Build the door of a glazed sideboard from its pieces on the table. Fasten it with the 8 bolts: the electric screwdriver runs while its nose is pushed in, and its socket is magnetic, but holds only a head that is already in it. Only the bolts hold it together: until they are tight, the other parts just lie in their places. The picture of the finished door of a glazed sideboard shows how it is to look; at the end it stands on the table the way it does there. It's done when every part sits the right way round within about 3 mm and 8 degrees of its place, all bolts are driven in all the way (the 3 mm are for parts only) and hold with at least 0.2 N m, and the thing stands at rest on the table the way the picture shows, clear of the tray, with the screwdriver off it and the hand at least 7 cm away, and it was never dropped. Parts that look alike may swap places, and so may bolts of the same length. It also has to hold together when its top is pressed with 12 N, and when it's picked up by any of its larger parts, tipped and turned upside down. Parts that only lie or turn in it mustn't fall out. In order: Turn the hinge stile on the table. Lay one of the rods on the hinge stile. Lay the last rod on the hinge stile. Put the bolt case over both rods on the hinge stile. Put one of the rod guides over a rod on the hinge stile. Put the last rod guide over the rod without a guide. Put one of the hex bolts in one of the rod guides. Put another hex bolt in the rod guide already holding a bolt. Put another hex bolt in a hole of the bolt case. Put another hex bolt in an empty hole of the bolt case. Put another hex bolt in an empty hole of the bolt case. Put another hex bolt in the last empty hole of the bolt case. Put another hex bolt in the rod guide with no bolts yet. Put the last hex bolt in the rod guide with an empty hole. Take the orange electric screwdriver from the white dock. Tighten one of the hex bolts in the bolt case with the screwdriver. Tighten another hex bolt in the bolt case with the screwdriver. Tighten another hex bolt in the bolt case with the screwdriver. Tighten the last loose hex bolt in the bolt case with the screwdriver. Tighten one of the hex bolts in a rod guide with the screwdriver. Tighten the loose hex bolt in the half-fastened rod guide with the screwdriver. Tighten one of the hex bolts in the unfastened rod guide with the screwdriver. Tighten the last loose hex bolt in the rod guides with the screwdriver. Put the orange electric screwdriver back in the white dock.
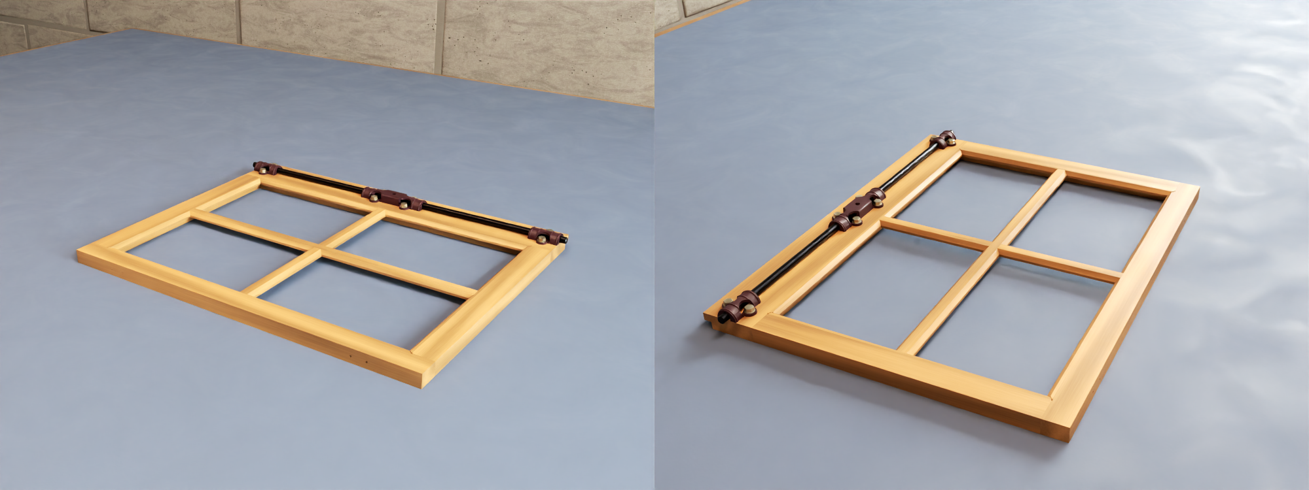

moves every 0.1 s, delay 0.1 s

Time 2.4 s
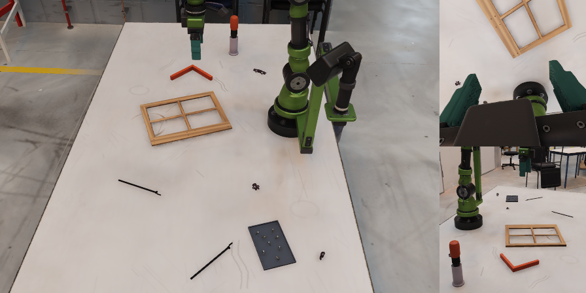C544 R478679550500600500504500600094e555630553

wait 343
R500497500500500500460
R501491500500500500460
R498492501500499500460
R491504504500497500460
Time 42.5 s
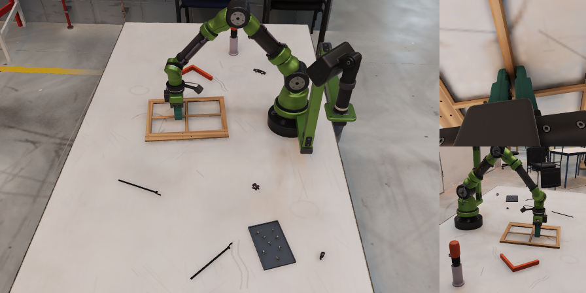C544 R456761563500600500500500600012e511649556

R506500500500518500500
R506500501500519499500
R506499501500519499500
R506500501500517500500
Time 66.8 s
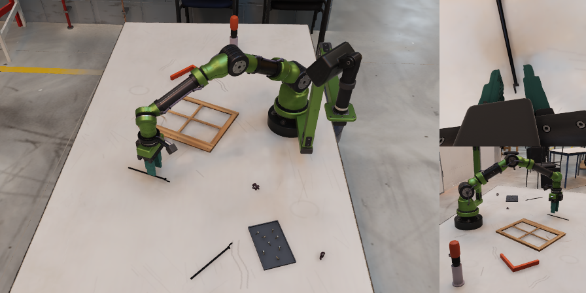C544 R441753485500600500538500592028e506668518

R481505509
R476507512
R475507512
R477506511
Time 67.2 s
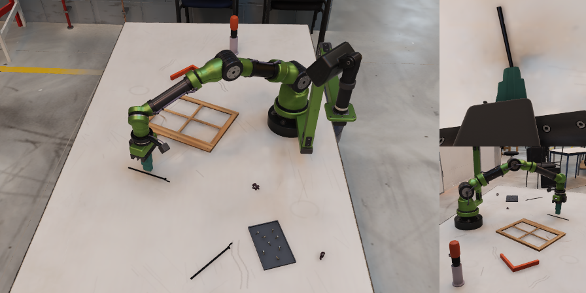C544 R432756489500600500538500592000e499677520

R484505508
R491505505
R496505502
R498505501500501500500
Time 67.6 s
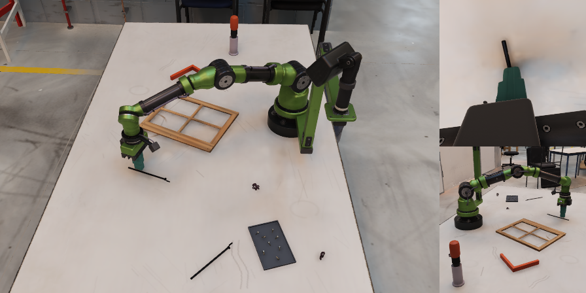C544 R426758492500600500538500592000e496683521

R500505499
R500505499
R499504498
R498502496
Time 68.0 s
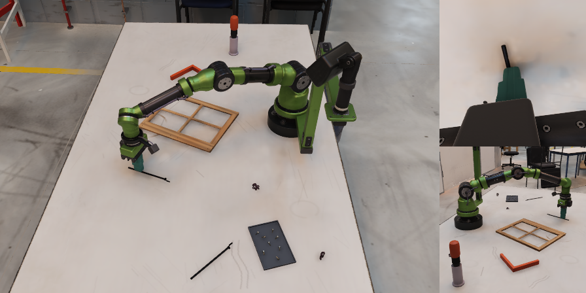C544 R426760492500600500539500592000e496685521

R497502496
R497503496
R498503496
R498503495
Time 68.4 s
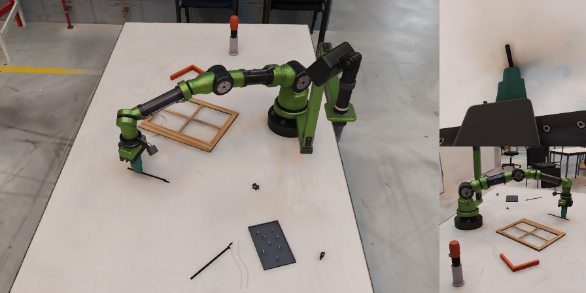C544 R425759490500600499539500592000e495688520

R499502496
R500500498500500500530
R502495498
R505489498
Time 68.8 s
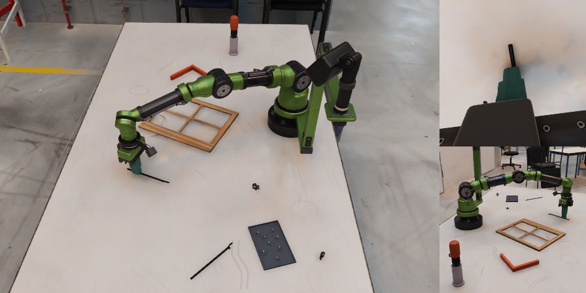C544 R425759489500600500539500592000e495690519

R513487495
R523491492
R528494490
R527495491
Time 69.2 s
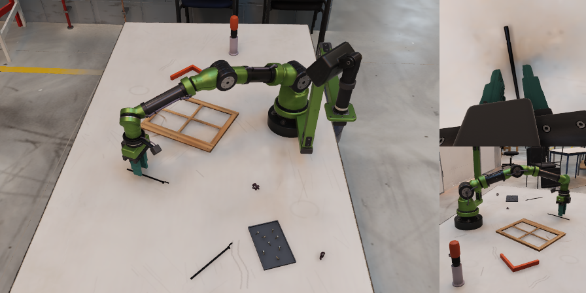C544 R432755486500600499539500592030e501676518

R522495493
R515496495
R508497497
hold
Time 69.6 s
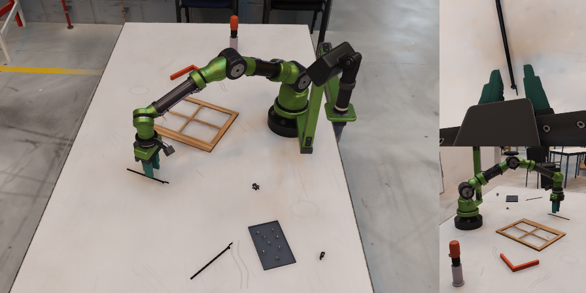C544 R440753483500600499539501592030e506669517

hold
hold
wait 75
R500504500500501500484
R498510499500502501500
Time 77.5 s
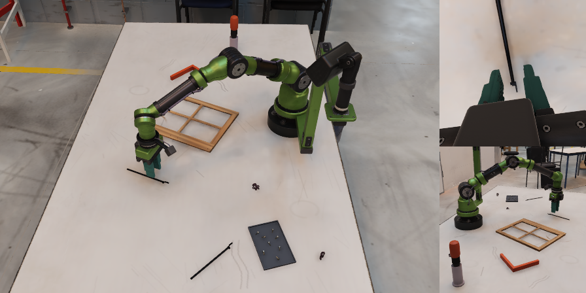C544 R440753483500600499539500592030e505670517

R498514498500503500500
R498514498500502500500
R498512499
R499510500500501500500
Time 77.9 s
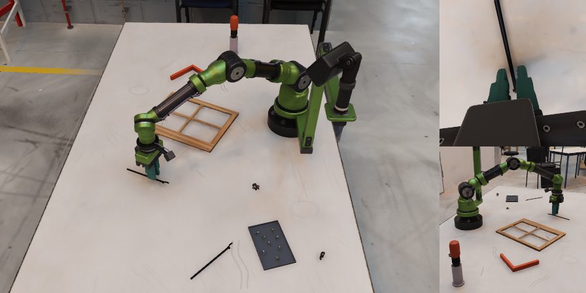C544 R440759482500600500542500591014e504673515

R500507500
hold
R500501500500500500486
hold
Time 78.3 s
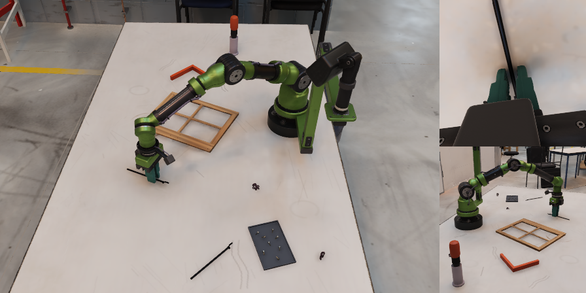C544 R439761482500600500543500590014e504674515

hold
hold
hold
hold
hold
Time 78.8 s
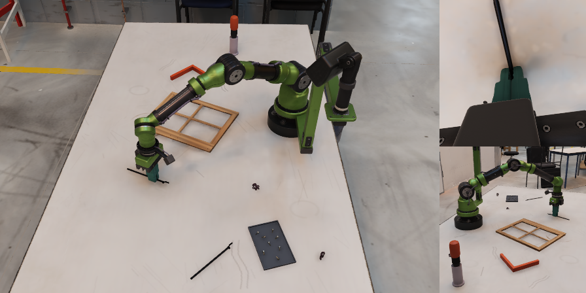C544 R439761482500600500543500590005e504674515

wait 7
R500498500
R500491500
R500481500
R500470501
R501464506
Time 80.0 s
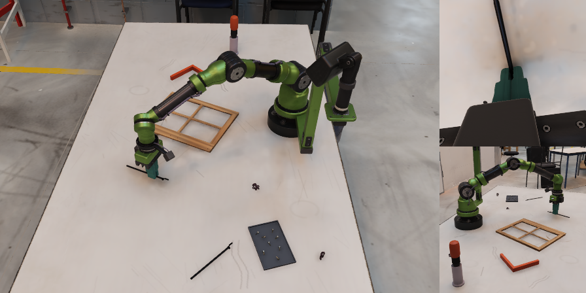C544 R440753483500600500543500590005e505671516

R502463518
R503469531500501500500
R503480540
R502491546
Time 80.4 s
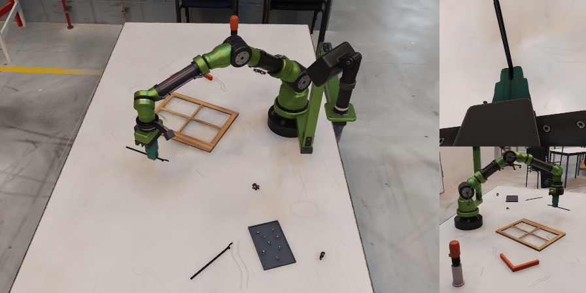C544 R441740494499600499544501590005e509659523

R501496547501501500500
R501497547
R502498549500501500500
R502501550500501499500
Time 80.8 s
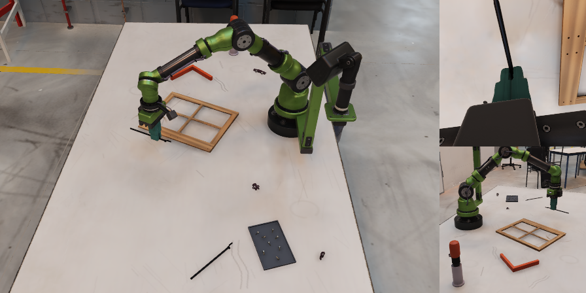C544 R441739515499600499545501589005e512652533

R502505548
R502511545500501500500
R501518541
R500523533501501500500
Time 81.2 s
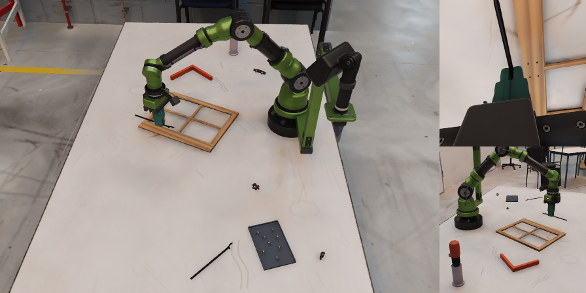C544 R442744535500600499546501589005e511650541

R499526518
R499525506
R500519501
R500512500
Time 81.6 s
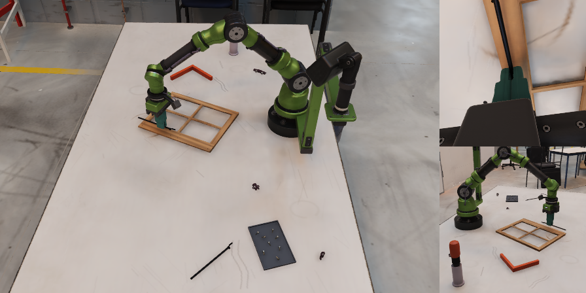C544 R442754540500600500546500589005e507654542

R500505500
hold
hold
hold
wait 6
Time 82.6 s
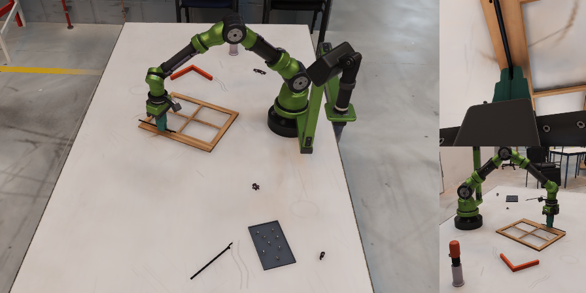C544 R442755540500600500546500589005e507655542

hold
R500501500
R501504500
R502506500
R501505500
R500504500
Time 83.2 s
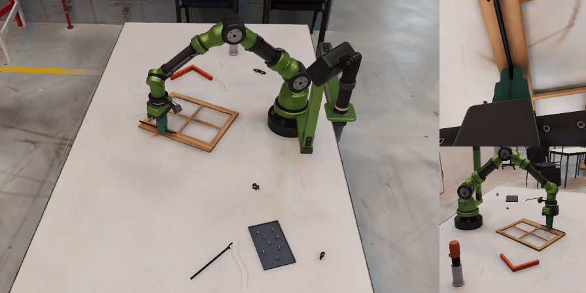C544 R442757540500600500546500589005e506655542

R500504500
R500503500
hold
hold
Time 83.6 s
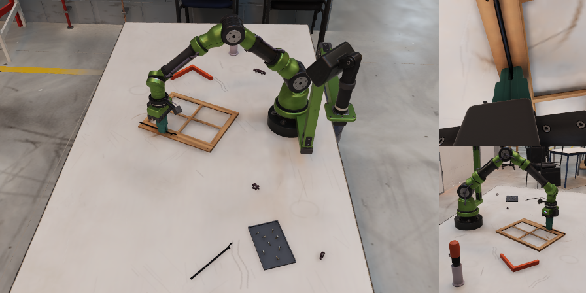C544 R442758540500600500546500589005e506656542

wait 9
R500501500499500500514
R500501500499500500507
hold
hold
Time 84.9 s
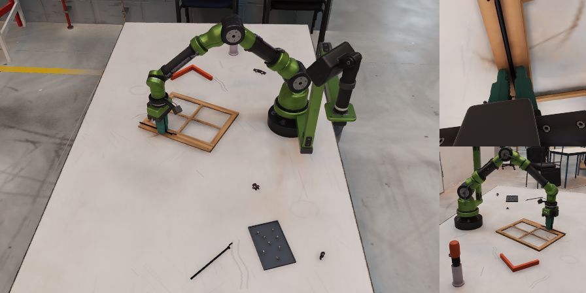C544 R442758540500600499546501589014e506656542

hold
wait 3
R500499499
R500496499
R500491499500500501519
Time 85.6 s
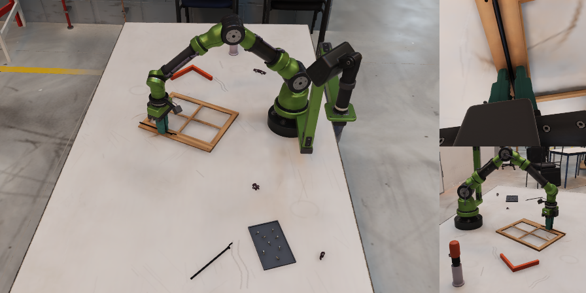C544 R442758540500600499546501589012e506655542

R499486500
R500485500
R500488500
R500492500
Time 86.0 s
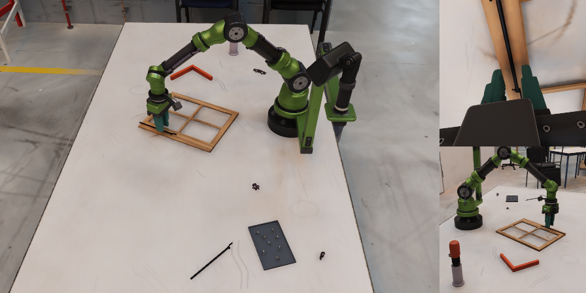C544 R442752540499600499546501589031e508653542

hold
R500499500
hold
hold
hold
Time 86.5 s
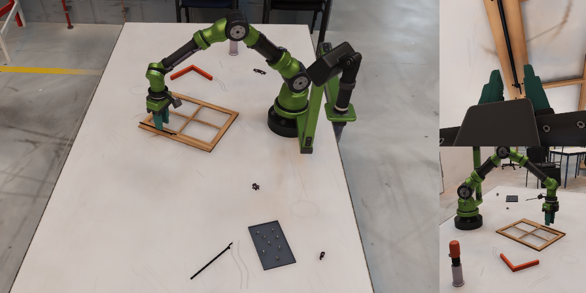C544 R442751540499600499546501589031e509652542

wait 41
R500498500
R500491500
R501484496500499500500
R505479486500497500500
R510478475501494500500
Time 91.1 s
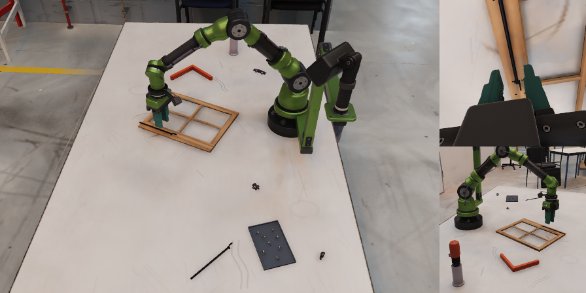C544 R443746538499600499545501589031e512650542

R515482463501492500500
R517487456500491501500
R519492454500490501500
R520494454500488501500
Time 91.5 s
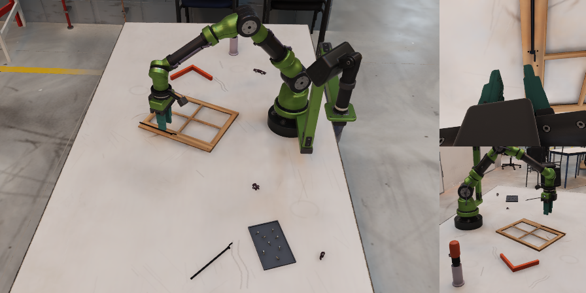C544 R449739522498600500534501594031e519645536

R520496454501488501500
R520496453500488501500
R521497453500487501500
R520498454500486502500
